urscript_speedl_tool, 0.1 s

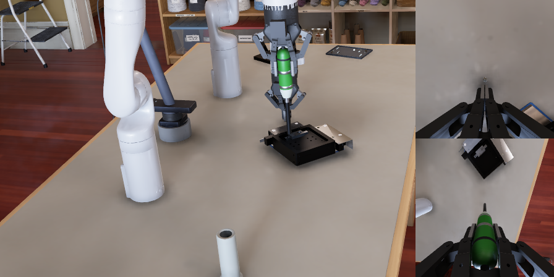R 116 518 1380, 0 100 0, 97 0 -26, 31. L 145 821 1775, 0 100 0, 91 0 -41, 0. Camera 851, -5 44 90, 99 12 0

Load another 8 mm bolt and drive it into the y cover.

speedl(in_tool([0.000, 0.000, 0.000, 0.00, 0.00, 0.00]), a=5) # right
rq_move(254) # right
speedl(in_tool([0.000, 0.000, 0.000, 0.00, 0.00, 0.00]), a=5) # left
rq_move(255) # left
